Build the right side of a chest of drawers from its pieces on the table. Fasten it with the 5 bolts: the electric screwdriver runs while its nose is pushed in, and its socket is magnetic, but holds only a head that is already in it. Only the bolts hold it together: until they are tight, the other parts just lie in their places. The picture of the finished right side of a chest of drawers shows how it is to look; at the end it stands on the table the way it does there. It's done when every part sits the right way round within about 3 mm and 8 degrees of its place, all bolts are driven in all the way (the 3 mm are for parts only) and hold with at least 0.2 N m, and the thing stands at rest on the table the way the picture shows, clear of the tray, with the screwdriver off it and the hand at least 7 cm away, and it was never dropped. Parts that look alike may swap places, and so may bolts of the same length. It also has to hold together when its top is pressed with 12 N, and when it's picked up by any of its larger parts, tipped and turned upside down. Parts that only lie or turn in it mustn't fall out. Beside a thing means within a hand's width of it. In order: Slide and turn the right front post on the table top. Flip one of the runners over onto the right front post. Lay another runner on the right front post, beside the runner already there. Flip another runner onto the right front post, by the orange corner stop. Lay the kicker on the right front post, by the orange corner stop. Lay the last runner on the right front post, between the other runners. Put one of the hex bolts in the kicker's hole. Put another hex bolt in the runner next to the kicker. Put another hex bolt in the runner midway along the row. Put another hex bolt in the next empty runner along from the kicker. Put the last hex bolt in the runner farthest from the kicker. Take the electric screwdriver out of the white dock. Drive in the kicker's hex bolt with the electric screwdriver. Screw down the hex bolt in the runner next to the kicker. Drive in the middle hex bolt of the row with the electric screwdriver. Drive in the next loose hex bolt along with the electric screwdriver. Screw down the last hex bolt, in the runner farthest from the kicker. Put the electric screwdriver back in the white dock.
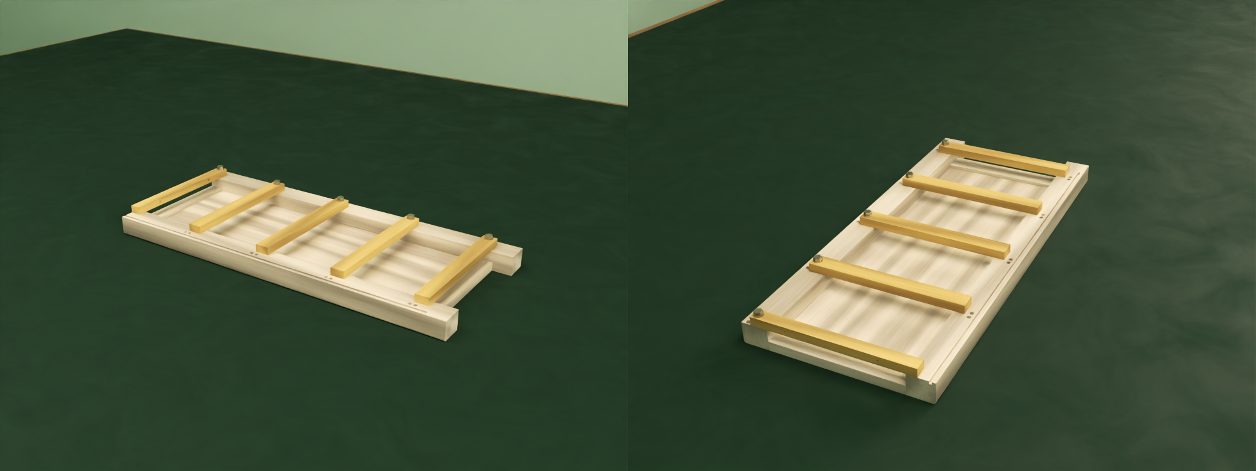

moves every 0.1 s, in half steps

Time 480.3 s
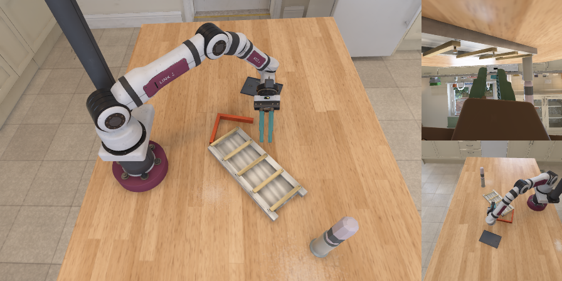C555 R534667365491544411597483482014

R496494576528506454500
R494500580532510456500
R495502582534514458500
R497502582536516460500
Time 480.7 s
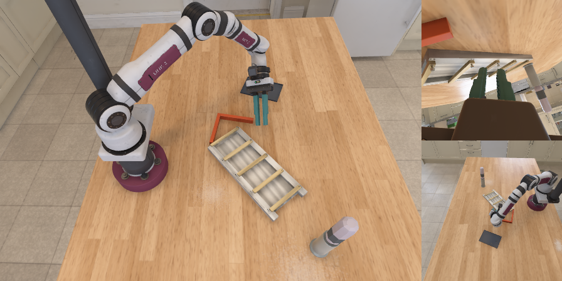C555 R533667381502563423586459469014

R497504582536518462500
R497504582536520466500
R497506582538522468500
R497506582538524470500
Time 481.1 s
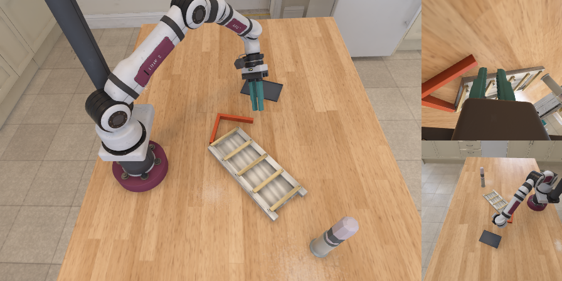C555 R531668398510579440568450446014

R497506582540528472500
R497506582540530474500
R496506580540532476500
R494508578540536478500
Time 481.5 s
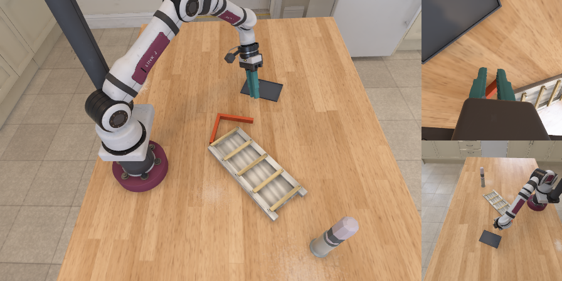C555 R530669415515591460544458421014

R494508576540538480500
R494510576542540484500
R494510572542542486500
R496510568540546490500
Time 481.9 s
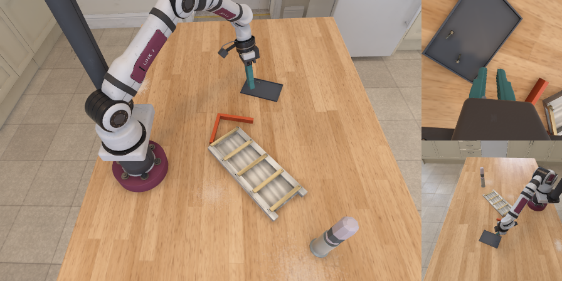C555 R529671430517597482513479403014

R496510560538546492500
R498510548532542496500
R498510536526534498500
R500512526516520500500
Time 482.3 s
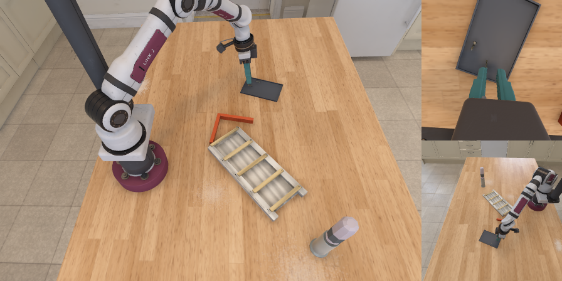C555 R528673439517598496485499401014

R500512516508508500500
R500508508
hold
hold
hold
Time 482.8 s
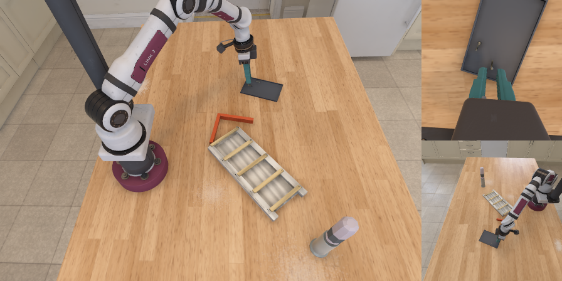C555 R528674441517599498483501401014

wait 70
R500502500
R500512500
R500520500
R500524500
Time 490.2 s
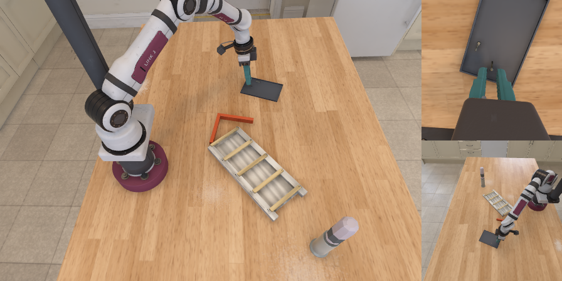C555 R528677441517599498483501401014

R500522500
R500520500
R500516500
hold
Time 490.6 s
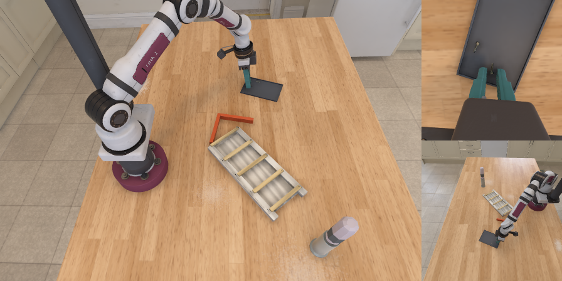C555 R528681441517599498483501401014

hold
R500500500500500500486
hold
hold
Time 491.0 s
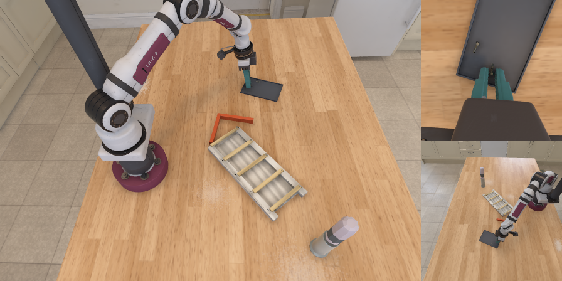C555 R528681441517599498483501401006

hold
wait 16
R500492500
R500476500
R502460490498496498500
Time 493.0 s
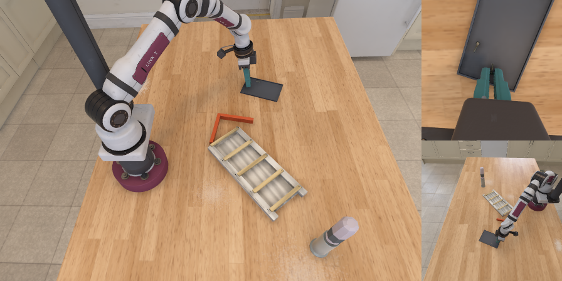C555 R528680441517599498483501401006

R504454470488482498500
R506458450478468496500
R510466436470460496500
R514472428464456498500
